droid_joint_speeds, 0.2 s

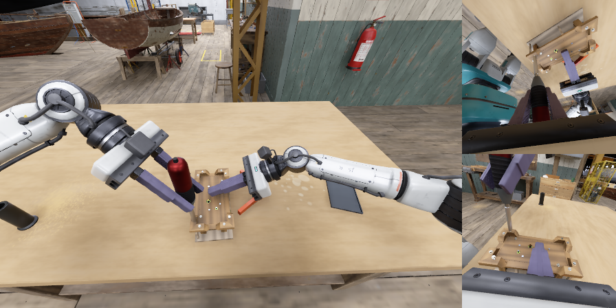R joints 64 39 -85 95 -53 39 -70, 445 42 847, -4 89 -46, 100 5 0, 0. L joints 73 54 -64 115 -59 76 128, 348 74 971, -25 -67 -70, 94 -35 1, 36. Torso joints 301. Base. Camera 152 -3 1276, 73 -2 -68, -3 -100 0

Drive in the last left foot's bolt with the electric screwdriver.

[0.00, 0.00, 0.00, 0.00, 0.00, 0.00, 0.00, 1.00, 0.00, 0.00, 0.00, 0.00, 0.00, 0.00, 0.00, 1.00, 0.000, 0.000, 0.000, 0.00]
